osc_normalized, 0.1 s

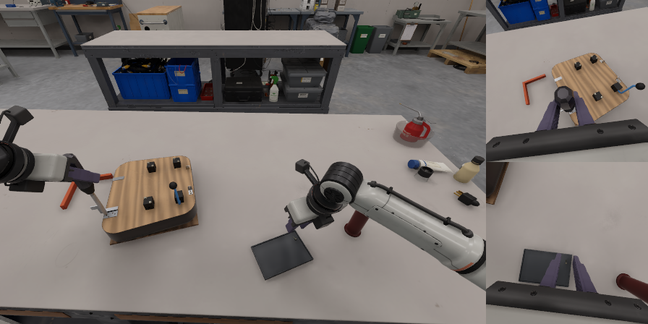R 500 -137 60, 26 12 -96, 37 -93 -2, 30. L 524 409 211, 61 0 -79, 0 -100 0, 31. Base. Camera 154 2 595, 76 2 -65, 3 -100 0

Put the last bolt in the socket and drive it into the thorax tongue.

[0.002, 0.001, -0.024, -0.006, -0.005, 0.007, 0.54, 0.000, 0.000, 0.000, 0.000, 0.000, 0.000, 0.67, 0.000, 0.000, 0.000]
